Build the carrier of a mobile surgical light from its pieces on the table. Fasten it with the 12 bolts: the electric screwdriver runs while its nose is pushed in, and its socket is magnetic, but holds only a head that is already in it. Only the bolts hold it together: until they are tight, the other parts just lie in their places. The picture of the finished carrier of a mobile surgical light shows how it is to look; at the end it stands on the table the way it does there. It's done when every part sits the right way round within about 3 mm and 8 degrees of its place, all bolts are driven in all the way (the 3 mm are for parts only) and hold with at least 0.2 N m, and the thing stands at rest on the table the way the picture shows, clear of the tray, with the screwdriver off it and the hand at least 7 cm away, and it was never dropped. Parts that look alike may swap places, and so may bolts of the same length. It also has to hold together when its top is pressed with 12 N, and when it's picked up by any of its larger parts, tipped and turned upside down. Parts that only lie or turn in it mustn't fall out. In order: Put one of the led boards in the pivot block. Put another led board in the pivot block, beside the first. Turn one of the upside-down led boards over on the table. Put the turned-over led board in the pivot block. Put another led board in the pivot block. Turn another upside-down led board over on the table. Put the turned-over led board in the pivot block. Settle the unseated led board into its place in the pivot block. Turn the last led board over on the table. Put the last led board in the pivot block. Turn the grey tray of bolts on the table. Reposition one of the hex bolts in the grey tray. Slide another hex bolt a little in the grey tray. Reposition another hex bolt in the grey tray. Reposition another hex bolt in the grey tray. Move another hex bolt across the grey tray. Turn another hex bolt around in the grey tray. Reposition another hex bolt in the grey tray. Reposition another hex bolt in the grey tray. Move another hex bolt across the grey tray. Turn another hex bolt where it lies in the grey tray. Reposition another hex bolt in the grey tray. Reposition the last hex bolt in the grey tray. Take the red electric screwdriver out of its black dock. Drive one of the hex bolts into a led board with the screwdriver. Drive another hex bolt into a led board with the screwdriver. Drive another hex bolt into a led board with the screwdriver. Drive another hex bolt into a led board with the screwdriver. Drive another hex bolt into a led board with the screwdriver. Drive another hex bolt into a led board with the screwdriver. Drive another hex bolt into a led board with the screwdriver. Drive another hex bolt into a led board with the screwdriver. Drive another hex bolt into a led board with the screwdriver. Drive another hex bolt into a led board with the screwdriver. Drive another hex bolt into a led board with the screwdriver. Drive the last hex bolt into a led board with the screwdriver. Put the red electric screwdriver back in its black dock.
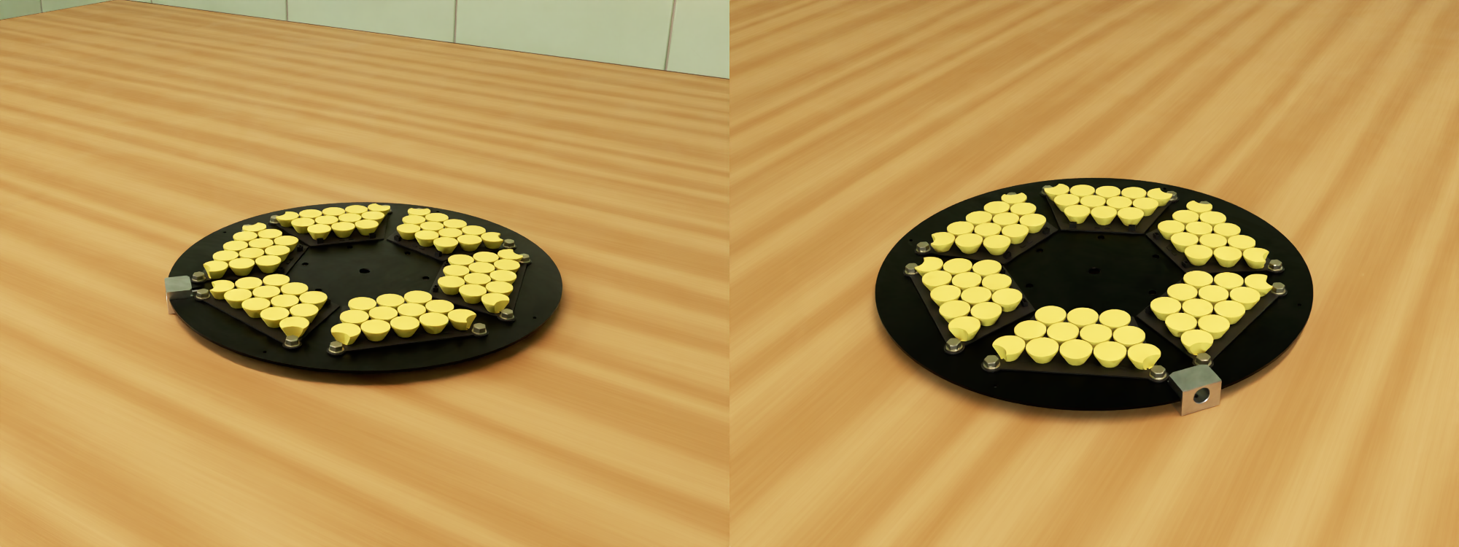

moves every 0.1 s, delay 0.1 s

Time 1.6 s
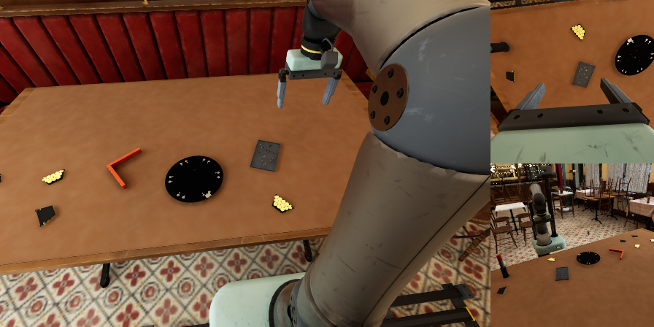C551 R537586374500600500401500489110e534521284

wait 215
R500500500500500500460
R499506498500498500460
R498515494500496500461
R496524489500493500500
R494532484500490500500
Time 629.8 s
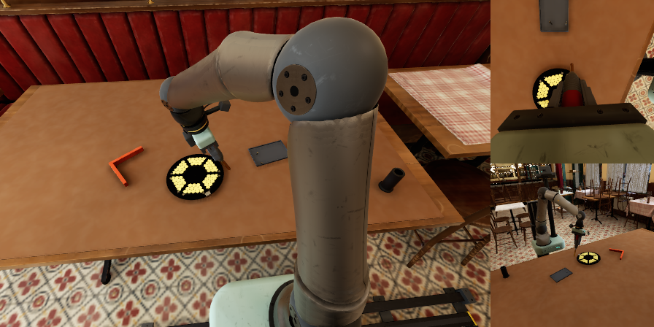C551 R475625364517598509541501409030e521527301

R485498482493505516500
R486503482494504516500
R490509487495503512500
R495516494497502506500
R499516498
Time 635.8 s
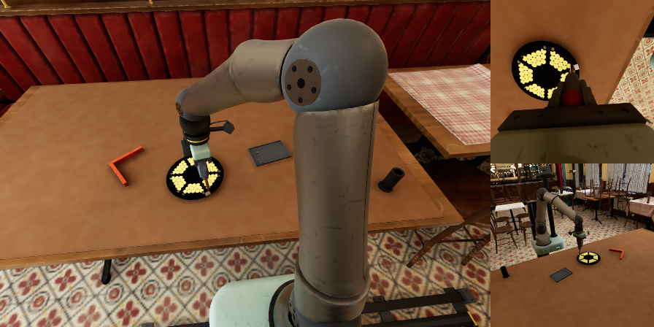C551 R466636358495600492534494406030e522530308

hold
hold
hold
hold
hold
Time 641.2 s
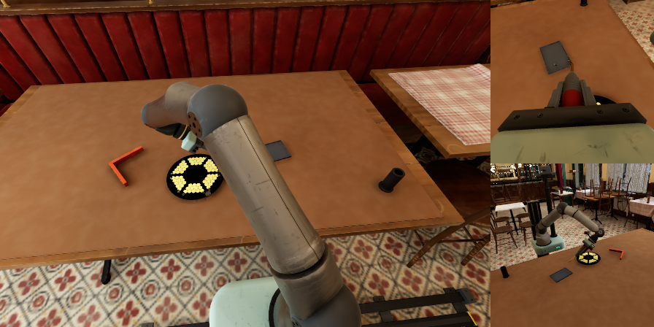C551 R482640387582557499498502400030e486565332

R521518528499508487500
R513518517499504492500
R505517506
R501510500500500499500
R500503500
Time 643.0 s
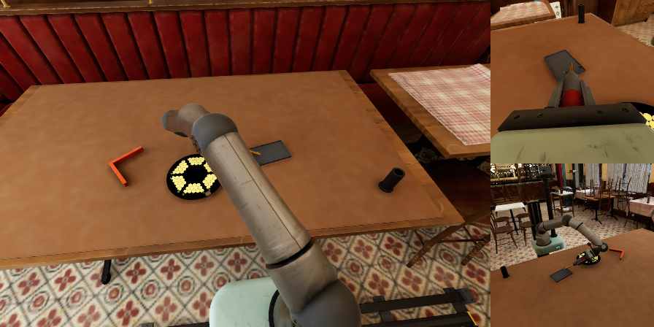C551 R489650397590543490488501401030e484582339

R497501490
R496503487
R496505486
R499506490500501500500
R502507495
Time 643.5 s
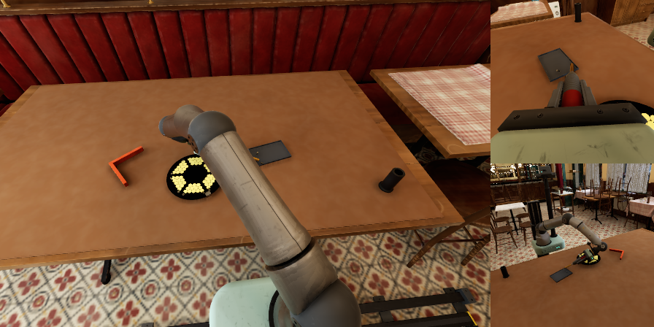C551 R487652391589544490488501401030e483579337

R507505500
R510502504
R513500505
R514500505
R515499505
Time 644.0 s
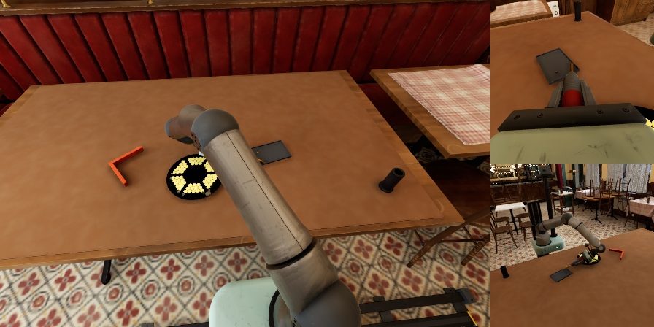C551 R493654393589543489488501401030e485578339

R514500505
R514499505
R514499505
R514500505
R514500505
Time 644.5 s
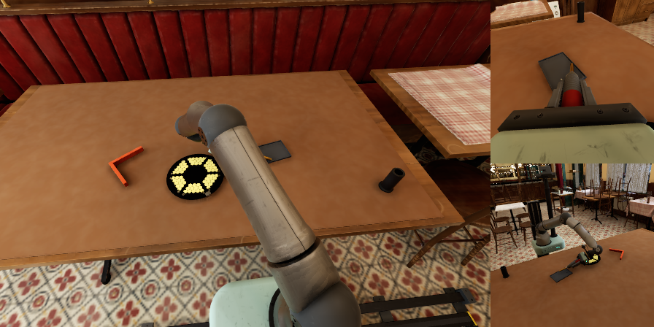C551 R501654396589544489488501401030e489576340

R515499505
R515499505
R514500504
R513500504
R513499505
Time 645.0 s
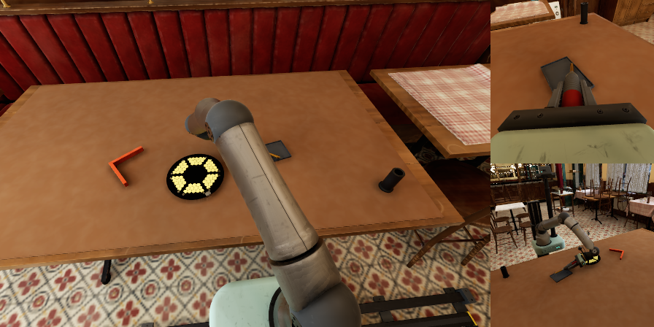C551 R509654398589543489488501401030e492575341

R513499505
R513499505
R512499504500499500500
R505500498500496500500
R498501493500493500500e501487494
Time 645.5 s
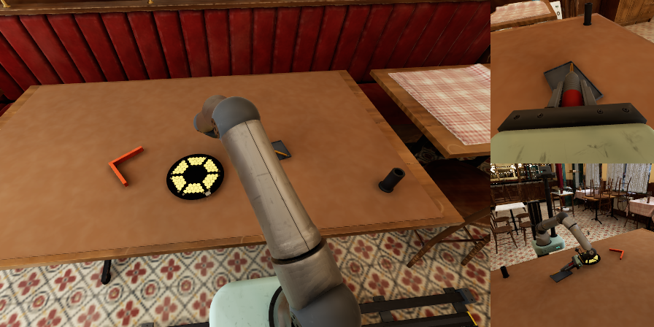C551 R515654400590544492490501400030e495573341

R496502490500491500500
R499502490500492501500
R499502493500495501500
R500502498
R503501501
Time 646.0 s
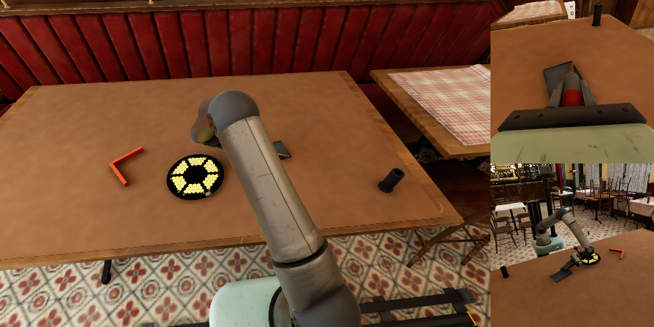C551 R515655396591542503502502400030e494568338

R506501501
R507501501
R506502500
R506503500
R506504500
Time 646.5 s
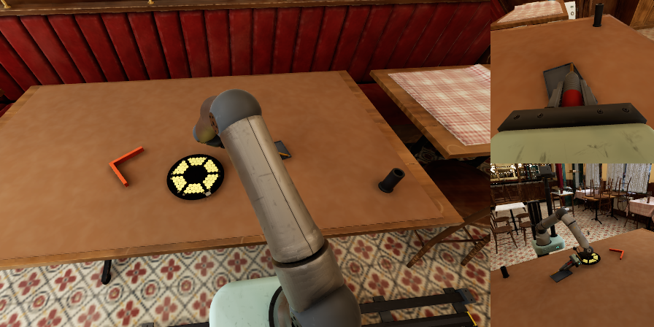C551 R517655397591542503503502400030e495567339

R505504500
hold
hold
hold
hold
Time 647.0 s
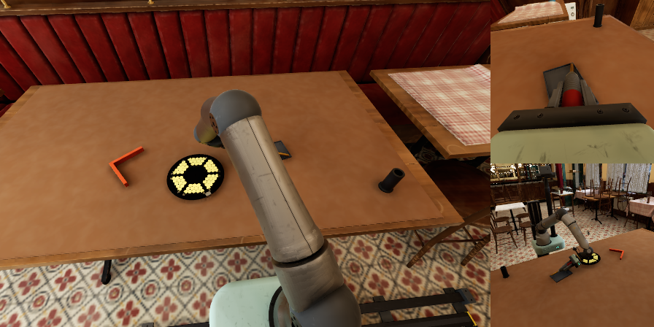C551 R517655397591542503503502400030e495568339

R503502500
R500500500
R497498500
R495496501
R492493502
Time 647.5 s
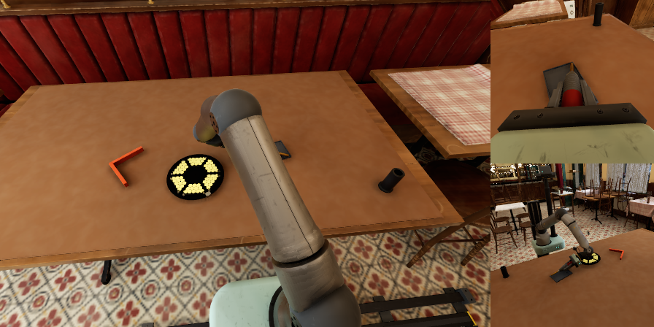C551 R516654397590544502502501400030e495567338

R487490503
R482489504
R480492504
R483496504
R490498502
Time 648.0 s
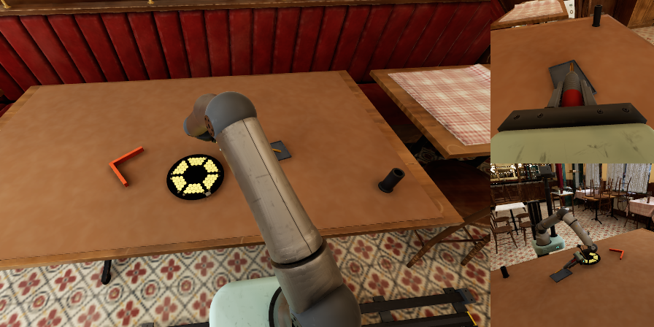C551 R507650399590544502502501400030e492569338

hold
hold
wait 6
R500497500
R499489501
R496481500500499502500
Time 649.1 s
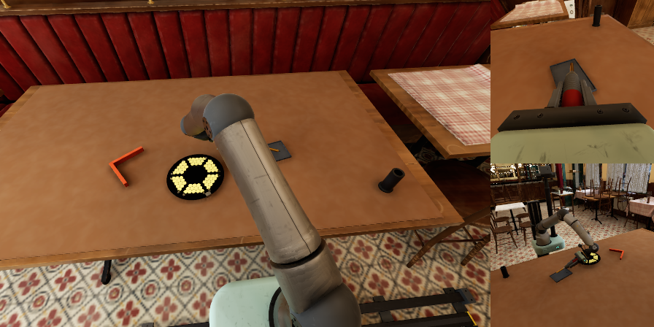C551 R506649399590544502502501400030e492568337

R488476497500498508500
R480476493499496513500
R475480492499495516500
R475485492499496517500
R476486493498496518500
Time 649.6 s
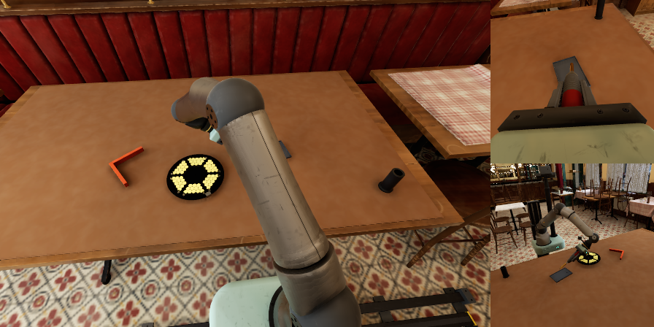C551 R497638396578562507508501400030e498554329

R477486493498495518500
R478487494498495517500
R479488495497496517500
R480489495497496517500
R480490495497495517500
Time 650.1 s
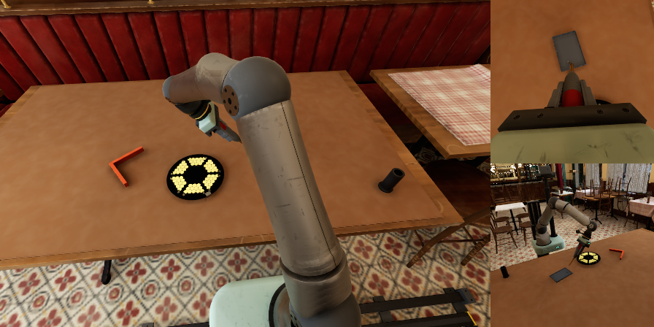C551 R485631393552585509516501401030e507544323

R481491496497495517500
R481491498496495518500
R481492497496495518500
R482494498495495517500
R483495498495495517500
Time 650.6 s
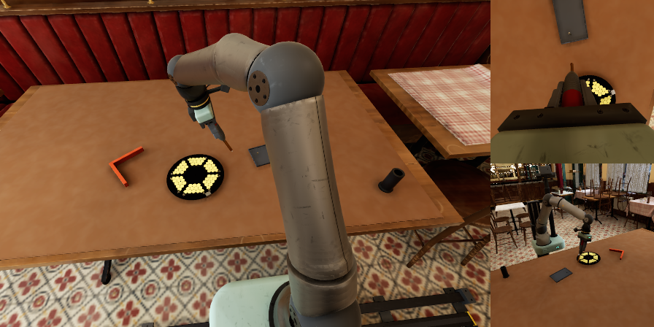C551 R474626391520598506526501403030e516540321

R483496500495496517500
R483501500495496516500
R485508501495496514500
R492514501497497509500
R498516501
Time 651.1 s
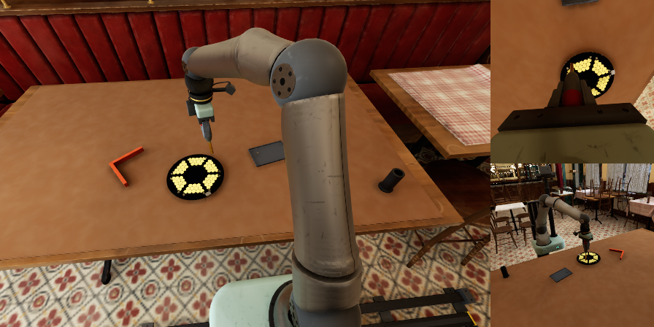C551 R465627391491600497533501406030e522541325

R500510500
hold
hold
hold
hold
R500500500
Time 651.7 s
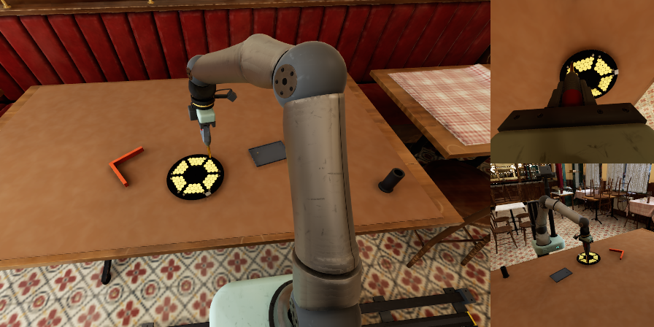C551 R465631391490599497534501406030e522542326

R500503500
R500506500
R500505500
R500503499
R500503499
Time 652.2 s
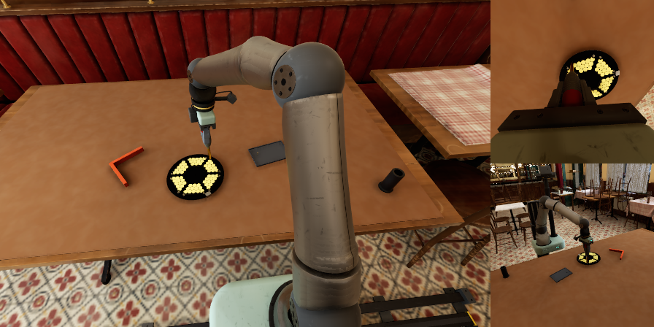C551 R465634391490599497534501406030e522543327

R500503500
hold
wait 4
R500502500
R500505500
R501508500
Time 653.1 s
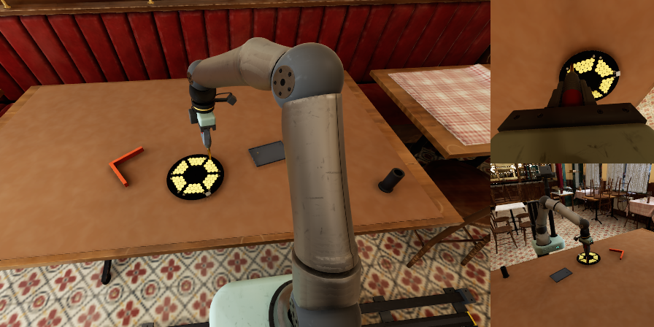C551 R465634391490599497534501406030e522543327

hold
hold
hold
hold
hold
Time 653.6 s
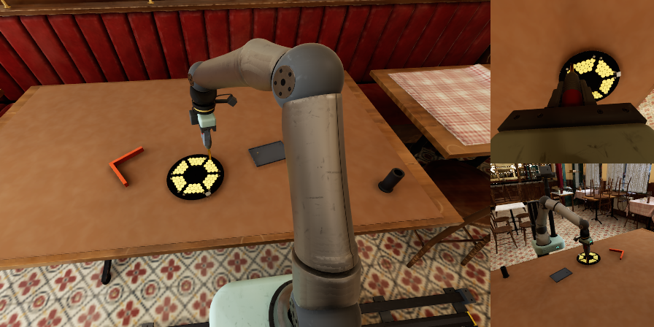C551 R465635391489599497534501406030e522543327

hold
hold
hold
hold
R500503500
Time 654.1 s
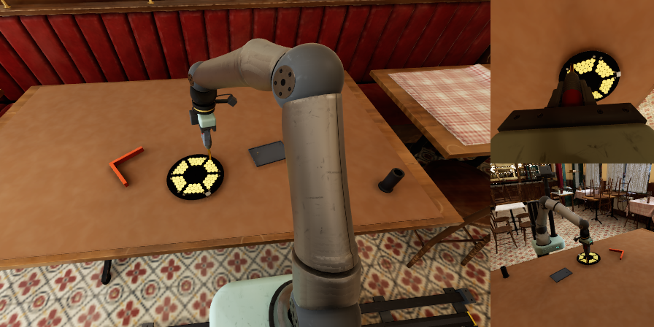C551 R465635391489599497534501406030e522543327

R500501500
R500499500
R500499500
hold
hold
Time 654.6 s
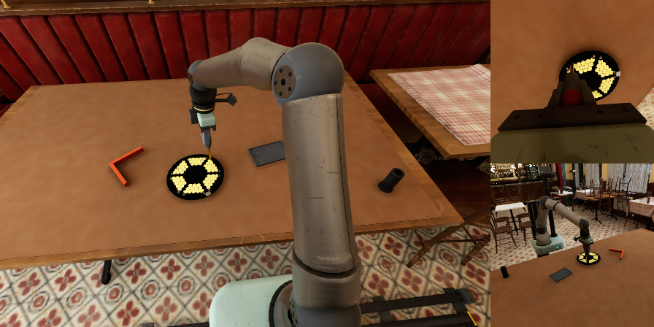C551 R465635391490599497534501406030e522543327

hold
hold
R500502500
R499506499501500500500
R499510498502500499500
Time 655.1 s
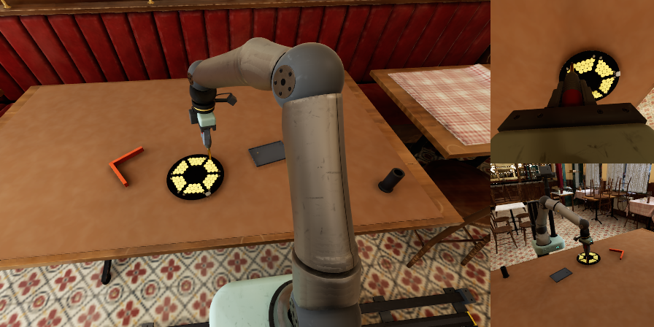C551 R465635391490599497534501406030e522543327

R498512498502500499500
R498514498502500499500
R498516498501500499500
R498517499501500499500
R499517499
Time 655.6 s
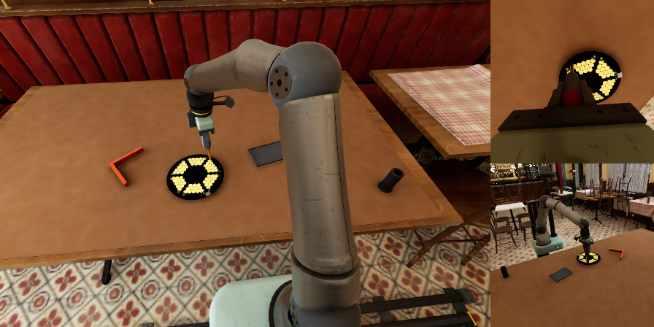C551 R464636390493600502534504406030e519542326

hold
R500517500
hold
hold
hold
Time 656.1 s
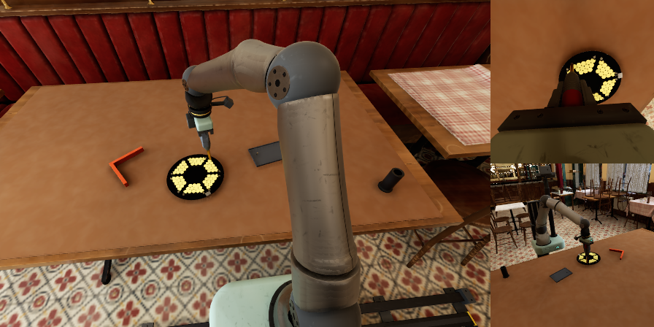C551 R464636390493600502534505406030e519542326

hold
hold
hold
hold
hold
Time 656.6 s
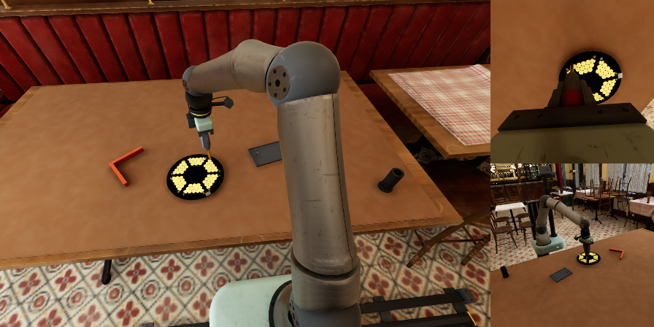C551 R464636390493600503534505406030e519542325

hold
hold
hold
hold
hold
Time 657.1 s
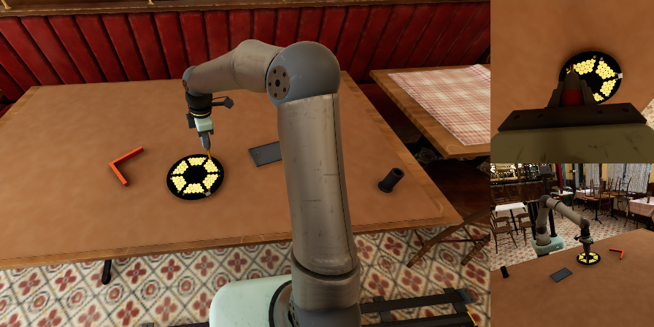C551 R464636390493600503534505406030e519542326

hold
hold
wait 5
R500515500
R500511500
R500507501
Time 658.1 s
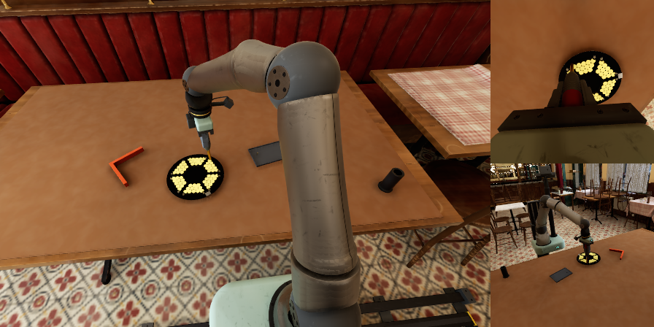C551 R464636390493600502534505406030e520542325

R500502501
R500498501
R500498500
R500499500
R498500501499500498500
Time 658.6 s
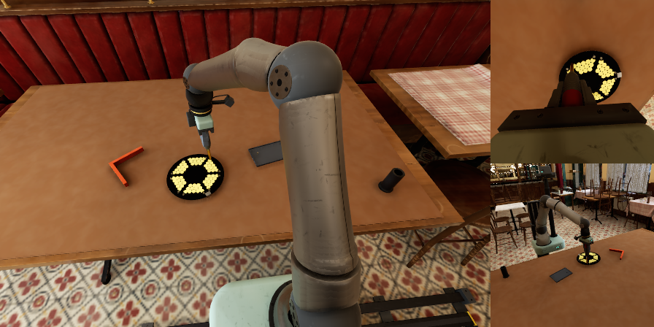C551 R464635390493600501534504406030e520541325

R496500503498500495500
R492500504496501492500
R490501506494501489500
R487502507493500487500
R487503507493500487500
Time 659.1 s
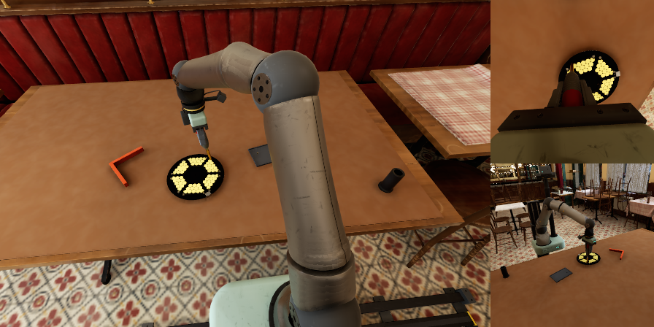C551 R461635392508599493533491406030e509551332

R488504506494500488500
R489504505494500489500
R493503503496500492500
R496501502498501496500
R499495501
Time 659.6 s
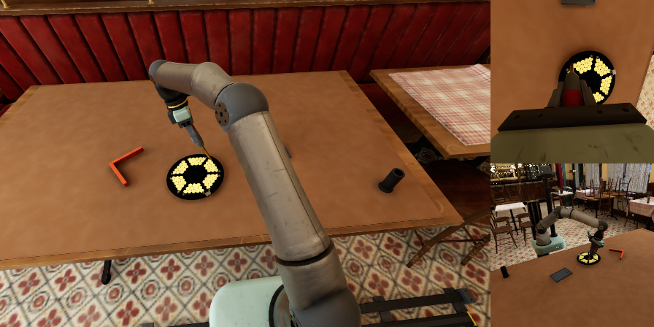C551 R455637395527595483529475408030e497565338

R500490501
R500486500
R500488500
R500493500
hold
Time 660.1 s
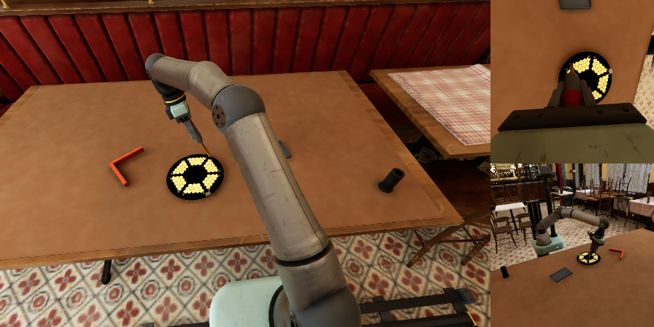C551 R455632395528595483528475407030e497564337

R500499500
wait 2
R500499500
R501492500
R504486501
R519486502501500503500
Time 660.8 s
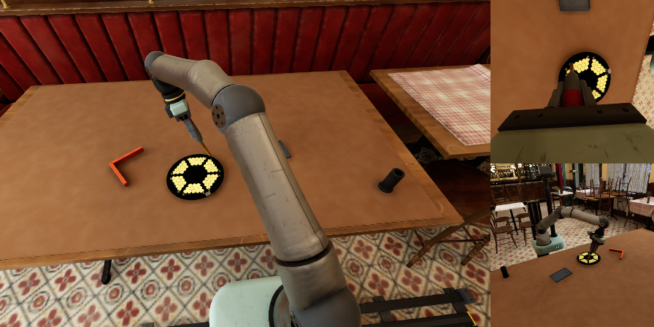C551 R456629395528595483528475407030e497563337

R535491503502500506500
R545494502503500508500
R546497502503500509500
R547497502503500509500
R547498503503500508500
